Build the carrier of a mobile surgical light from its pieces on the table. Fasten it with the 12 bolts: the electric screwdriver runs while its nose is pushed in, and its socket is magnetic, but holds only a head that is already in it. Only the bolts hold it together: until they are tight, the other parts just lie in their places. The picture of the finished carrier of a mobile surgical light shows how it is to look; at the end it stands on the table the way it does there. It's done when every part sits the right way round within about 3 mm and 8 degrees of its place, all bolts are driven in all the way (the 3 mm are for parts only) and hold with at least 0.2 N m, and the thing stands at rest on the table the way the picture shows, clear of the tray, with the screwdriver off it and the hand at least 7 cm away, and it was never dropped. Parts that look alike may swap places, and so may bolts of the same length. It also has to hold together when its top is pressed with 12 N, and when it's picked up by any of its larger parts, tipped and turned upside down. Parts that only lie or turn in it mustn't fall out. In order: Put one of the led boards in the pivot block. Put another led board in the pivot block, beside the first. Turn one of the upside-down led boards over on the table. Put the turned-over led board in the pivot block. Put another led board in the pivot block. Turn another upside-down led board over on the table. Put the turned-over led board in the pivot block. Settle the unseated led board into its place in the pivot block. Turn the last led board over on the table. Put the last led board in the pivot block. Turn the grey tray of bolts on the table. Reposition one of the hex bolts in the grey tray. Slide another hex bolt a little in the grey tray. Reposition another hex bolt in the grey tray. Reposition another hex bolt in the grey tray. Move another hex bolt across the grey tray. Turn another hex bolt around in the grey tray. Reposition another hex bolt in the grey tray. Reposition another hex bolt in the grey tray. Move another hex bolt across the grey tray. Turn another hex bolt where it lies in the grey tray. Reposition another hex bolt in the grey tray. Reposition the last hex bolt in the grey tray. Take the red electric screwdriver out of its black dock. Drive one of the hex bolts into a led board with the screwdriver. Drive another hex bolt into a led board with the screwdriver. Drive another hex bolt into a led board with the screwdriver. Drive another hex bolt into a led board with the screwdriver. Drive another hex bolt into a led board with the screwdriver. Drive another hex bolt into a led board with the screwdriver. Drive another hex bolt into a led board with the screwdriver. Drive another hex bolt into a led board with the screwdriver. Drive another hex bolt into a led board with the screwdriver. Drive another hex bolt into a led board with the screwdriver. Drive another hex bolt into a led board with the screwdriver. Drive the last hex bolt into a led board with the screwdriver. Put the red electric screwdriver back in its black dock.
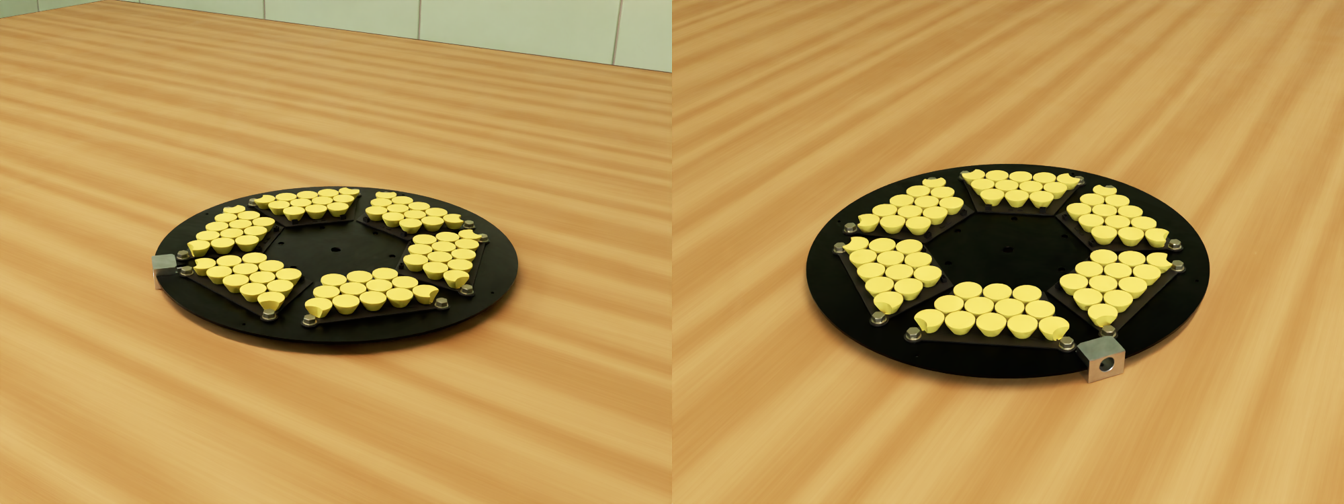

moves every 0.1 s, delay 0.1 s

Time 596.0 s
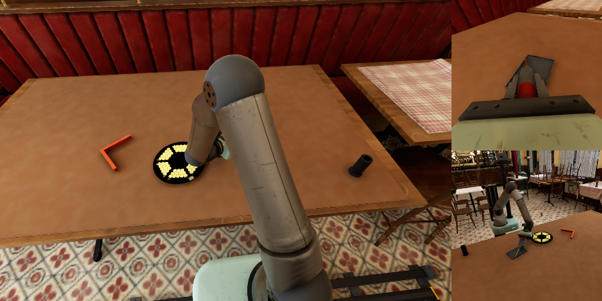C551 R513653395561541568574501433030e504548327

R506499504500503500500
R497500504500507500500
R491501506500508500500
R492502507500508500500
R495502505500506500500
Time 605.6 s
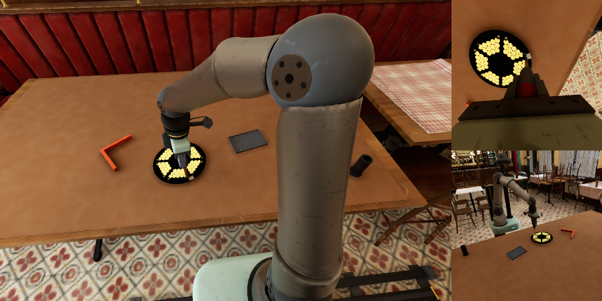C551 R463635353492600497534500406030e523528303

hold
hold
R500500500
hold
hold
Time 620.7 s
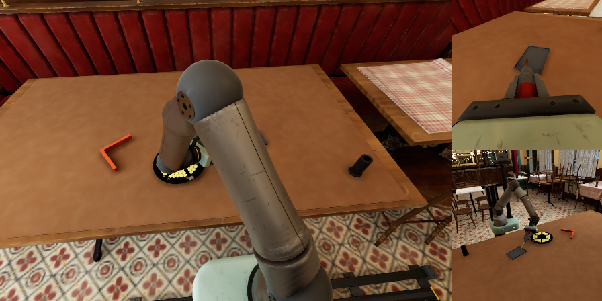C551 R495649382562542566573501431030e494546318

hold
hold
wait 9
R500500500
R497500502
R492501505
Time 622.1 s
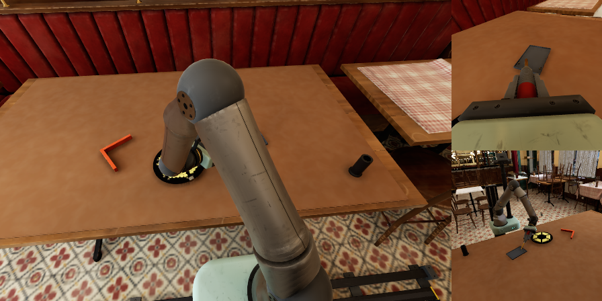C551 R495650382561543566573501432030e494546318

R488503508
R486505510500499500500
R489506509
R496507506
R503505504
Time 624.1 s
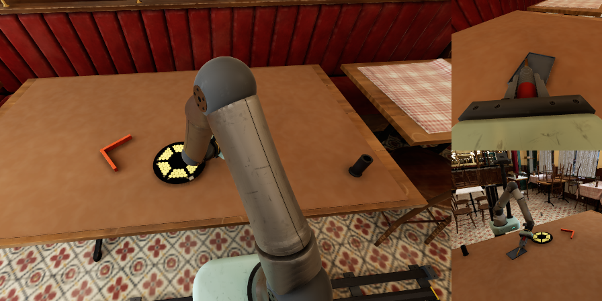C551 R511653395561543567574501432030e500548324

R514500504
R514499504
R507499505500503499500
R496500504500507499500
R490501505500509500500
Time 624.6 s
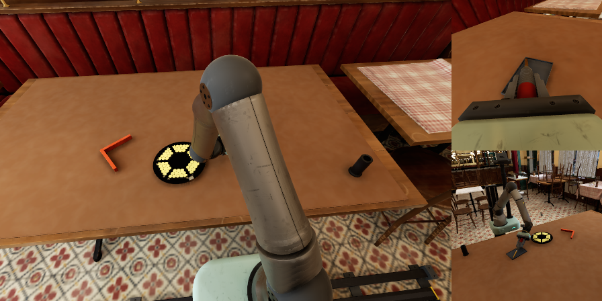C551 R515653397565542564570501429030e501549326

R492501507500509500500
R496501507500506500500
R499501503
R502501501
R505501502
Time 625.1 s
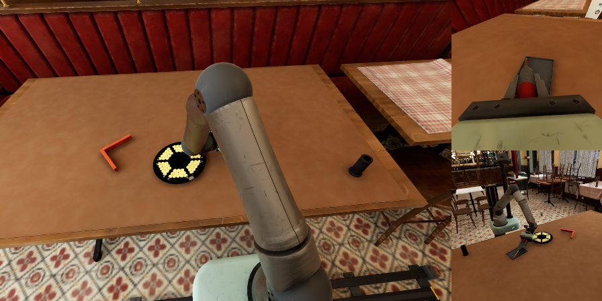C551 R514654400570542558563501422030e499552328

R506501504
R505502504
R504503504
R505503504
R504503504
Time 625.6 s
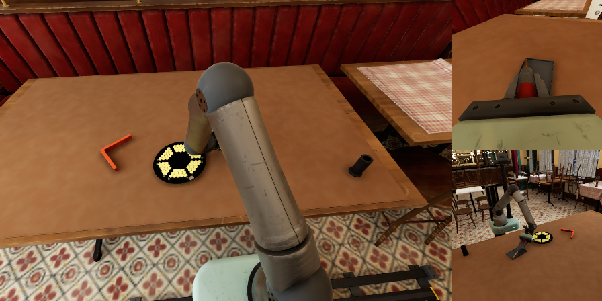C551 R516654401571541557563501422029e500553329

hold
hold
hold
hold
hold
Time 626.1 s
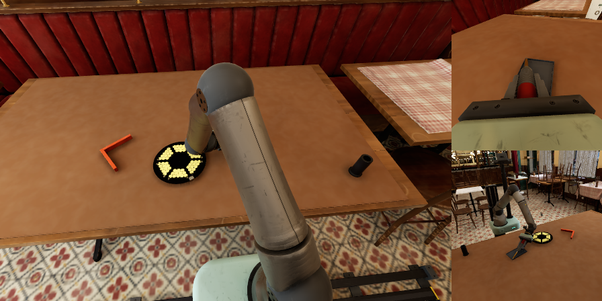C551 R516654401571542557563500422030e500553329

R500500501
R498499497
R496497496500499501500
R494494494
R492491490
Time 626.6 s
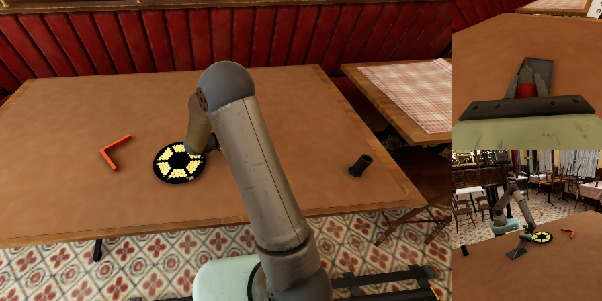C551 R514653399570543558563501423030e500551327

R489490486
R488491484
R489495485
R493498490
hold
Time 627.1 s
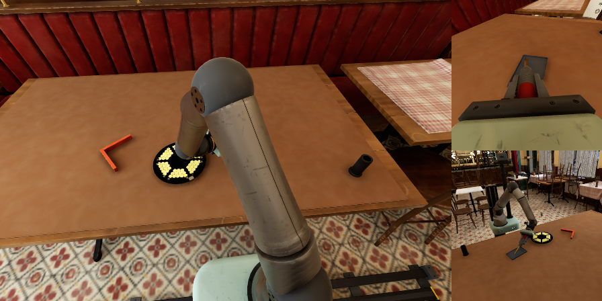C551 R509649392570543558563501423030e498548323

R500499500
hold
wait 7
R499494499
R499485499e508491495
R493479495498501503500
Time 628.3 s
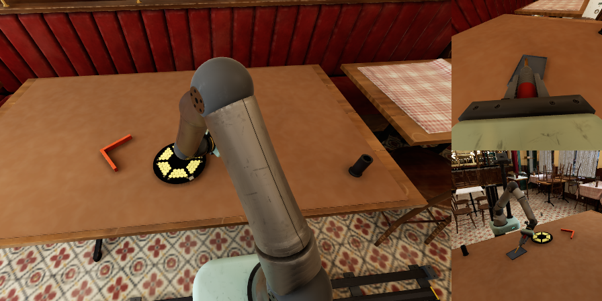C551 R509648392570543558563501423030e500546322

R484476489494503508500
R476477484491504512500
R474482482490505514500
R474485482489505514500
R474485482489504515500
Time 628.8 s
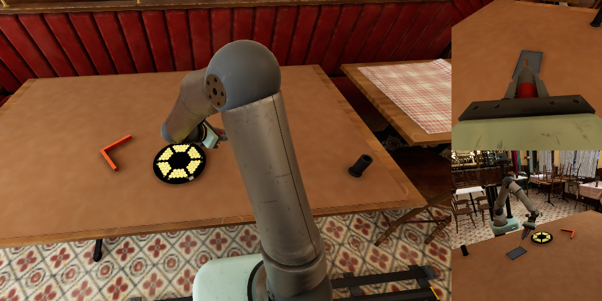C551 R498636384563563546558501418030e508536312

R476486482490505515500
R477487482491505515500
R478489483491505515500
R479489483491505516500
R479490483491505516500
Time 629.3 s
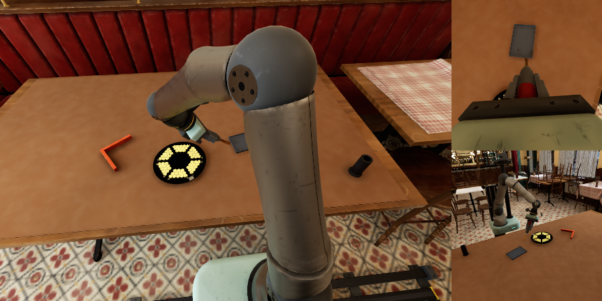C551 R485629374544586527550501413030e515531306

R480491482491505516500
R481493482492505516500
R483494482492505516500
R483495482492505517500
R484495483492505517500
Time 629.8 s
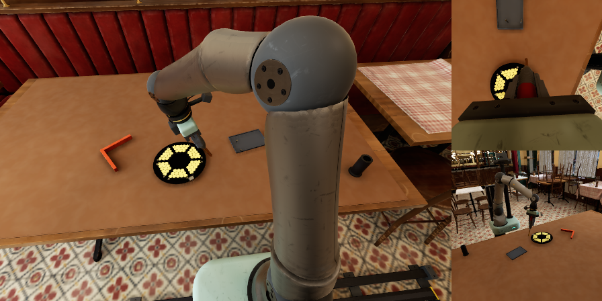C551 R475625364517598509541501409030e521527301

R485498482493505516500
R486503482494504516500
R490509487495503512500
R495516494497502506500
R499516498
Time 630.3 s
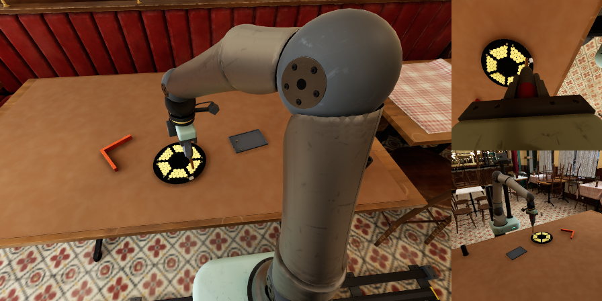C551 R468627356491600497534501406030e525526299

R501507499
hold
hold
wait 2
R499501500
R499504500
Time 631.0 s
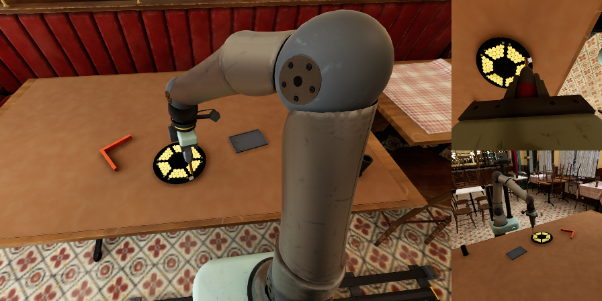C551 R468631356490599497534500406030e525526300

R499506501
R500505501
R500504500
R500503500
R500503500
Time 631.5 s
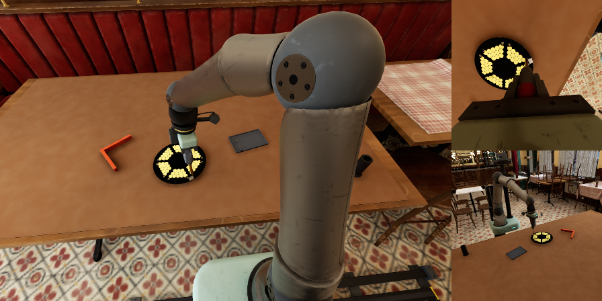C551 R468634356490599497534500406030e524527302

hold
hold
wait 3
R500502500
R500505500
R500507500
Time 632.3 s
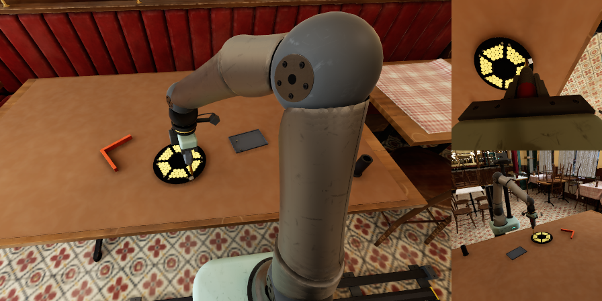C551 R468634356490599497534500406030e524527302

hold
hold
hold
hold
hold
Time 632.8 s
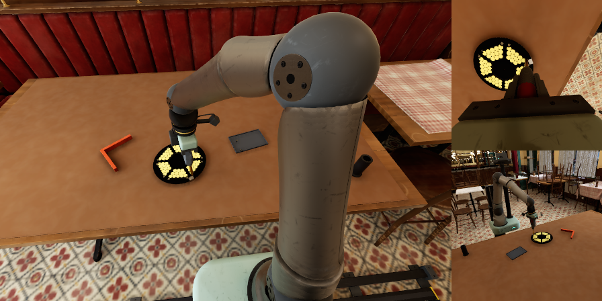C551 R468635356490599497534500406030e524528303

hold
hold
hold
hold
R500503500
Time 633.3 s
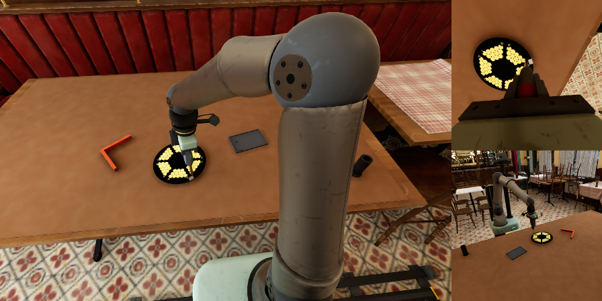C551 R468635356490599497534500406030e524528303

R500500500
R500498500
R500499500
hold
hold
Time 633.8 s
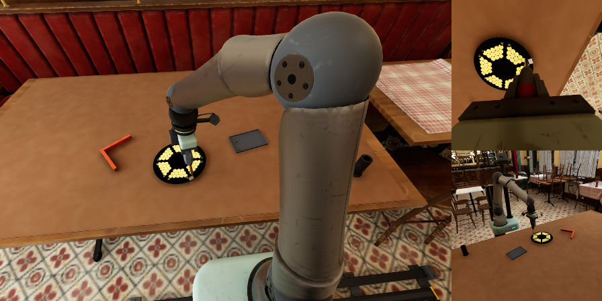C551 R468634356490599497534500406030e524527302

hold
hold
R499502500
R499506501499500499500
R498510502
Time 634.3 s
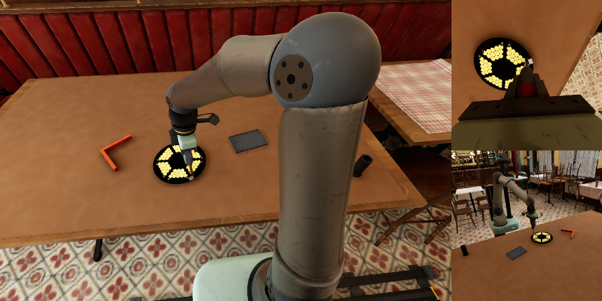C551 R467635356491600496534500406030e524528303

R498512502498500499500
R498513502498500499500
R498515502
R498516502499500500500
hold
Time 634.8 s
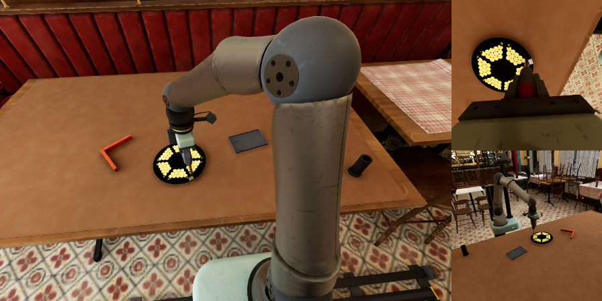C551 R466635358495600493534495406030e522530308

hold
hold
hold
hold
hold
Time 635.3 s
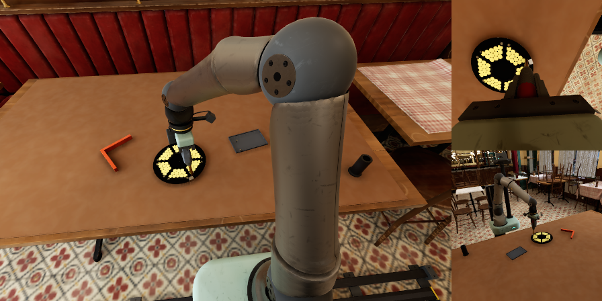C551 R466635358495600492534494406030e522530308

hold
hold
hold
hold
hold
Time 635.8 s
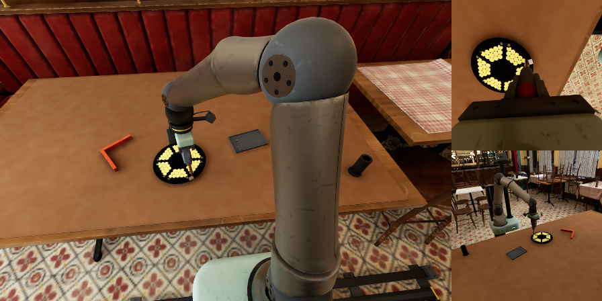C551 R466636358495600492534494406030e522530308

hold
hold
hold
hold
hold
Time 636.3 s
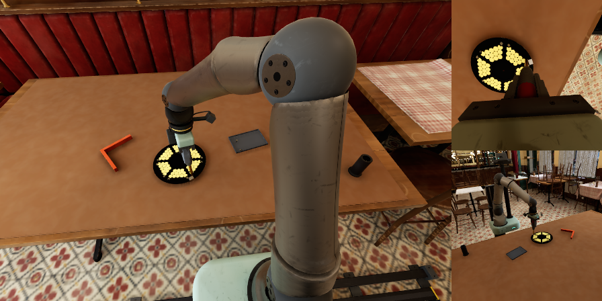C551 R466636358495600492535494406030e522530308

hold
hold
hold
hold
hold
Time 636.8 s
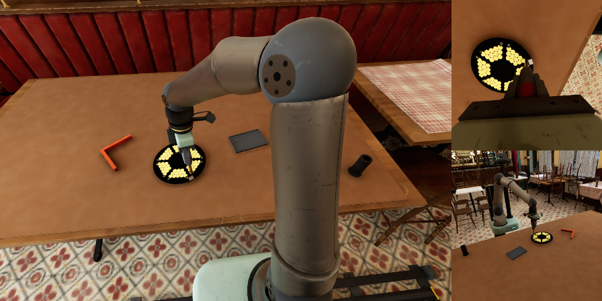C551 R466636358495600492534494406030e522530308

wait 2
R499513500
R500508500
R500504500
R500500500
R500497500
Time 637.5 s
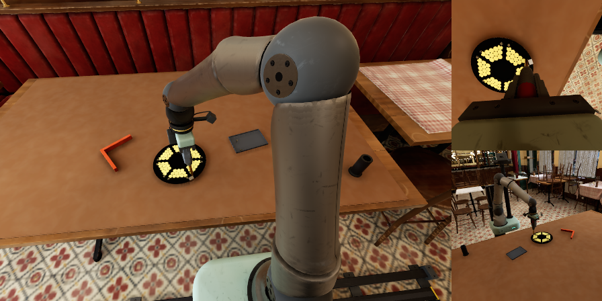C551 R467635357494600492534495406030e522529306

R500498500
R499499500501500500500
R497499499502500498500
R495499497504500495500
R493500494506500491500
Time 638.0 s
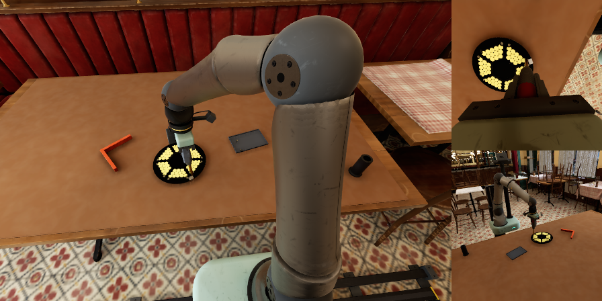C551 R466635357496600495534496406030e521529305

R491501492508500489500
R489502491509500487500
R489502492509499488500
R490503493508499489500
R492503494507500491500
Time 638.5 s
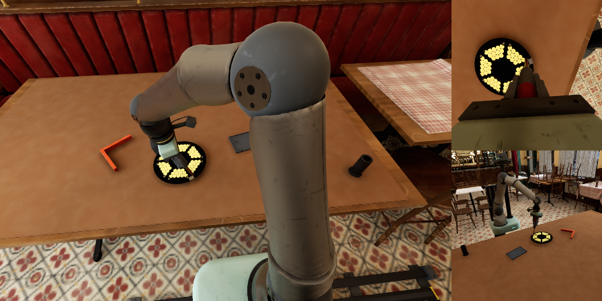C551 R461636352518598511535504406030e511530303

R494503496505500494500
R497500498502499497500
R499494500
R499489499
R500487499
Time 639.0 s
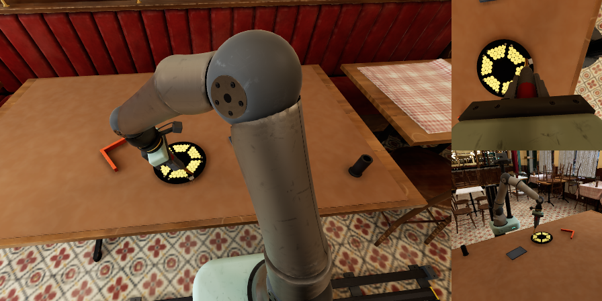C551 R458635351526595517536507407030e508531302

R500488500
hold
hold
hold
hold
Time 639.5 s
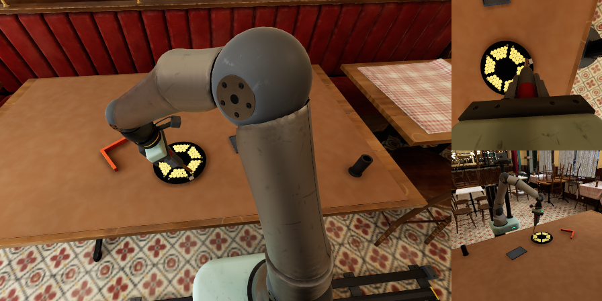C551 R458631351526595517536507407030e509530300

R500499500
R500498500
R500492502501501499500
R502488504501502498500
R508492513502505493500
R513499522503508488500
R515506527503509486500
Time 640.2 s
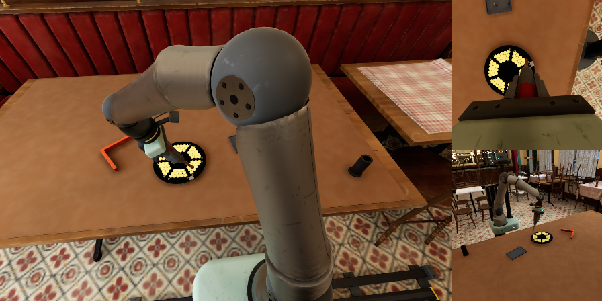C551 R461628355534592517531507405030e506532303

R517508527503509485500
R518510528502509485500
R518511528502509485500
R519510528502509485500
R519510529501509485500
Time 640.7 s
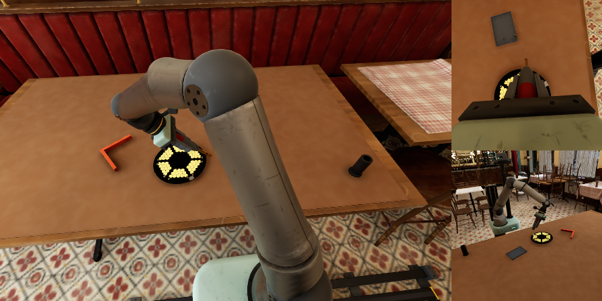C551 R470633371562578512515504401030e495545317

R520510530500509485500
R521512530500509485500
R522513530500508485500
R523514531499508485500
R523516531499509486500
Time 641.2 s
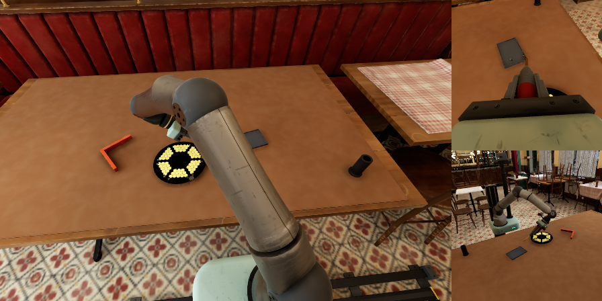C551 R482640387582557499498502400030e486565332

R521518528499508487500
R513518517499504492500
R505517506
R501510500500500499500
R500503500
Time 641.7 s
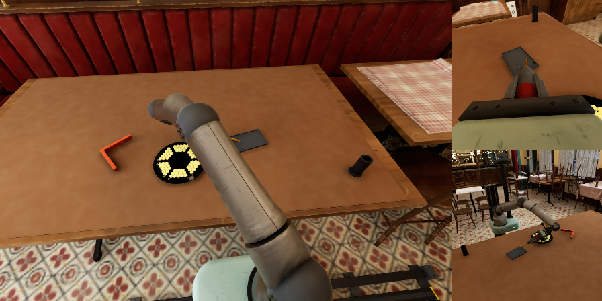C551 R489649397589544490489501401030e484582339

hold
hold
hold
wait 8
R500500499
R498500495
